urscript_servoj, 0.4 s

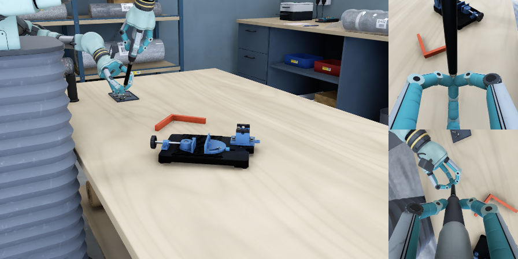R joints 96 15 -91 95 -95 79 -78, 453 83 254, -13 41 -90, 65 -65 -39, 22, tips 0 -19 145, 16 10 146, -16 9 146. L joints 33 59 -52 118 -106 50 -109, 433 148 106, 24 -75 -62, -75 -55 37, 0, tips 0 9 132, 7 -4 132, -6 -3 131. Torso joints 368. Base. Camera 49 -1140 438, 43 84 -34, 89 -46 -1
servoj([1.6733, 0.2639, -1.5947, 1.6574, -1.6518, 1.3870, -1.3630]) # right
rq_move(216) # right
set_thumb([0.000, -0.019, 0.145]) # right
set_index([0.016, 0.010, 0.146]) # right
set_middle([-0.016, 0.009, 0.146]) # right
servoj([0.5841, 1.0287, -0.9091, 2.0570, -1.8573, 0.8776, -1.9107]) # left
rq_move(255) # left
set_thumb([0.000, 0.009, 0.132]) # left
set_index([0.007, -0.004, 0.132]) # left
set_middle([-0.006, -0.003, 0.131]) # left
set_torso([0.368])
set_base([0.000, 0.000, 0.0000])

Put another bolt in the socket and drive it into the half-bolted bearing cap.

servoj([1.6907, 0.2723, -1.5887, 1.6559, -1.6401, 1.4043, -1.3747]) # right
rq_move(242) # right
set_thumb([0.002, 0.006, 0.131]) # right
set_index([-0.014, -0.012, 0.122]) # right
set_middle([0.008, -0.005, 0.130]) # right
servoj([0.5867, 1.0294, -0.9091, 2.0604, -1.8611, 0.8800, -1.9052]) # left
set_thumb([0.000, 0.002, 0.127]) # left
set_index([0.000, 0.006, 0.125]) # left
set_middle([0.003, 0.002, 0.124]) # left
set_base([0.000, 0.000, -0.0002])
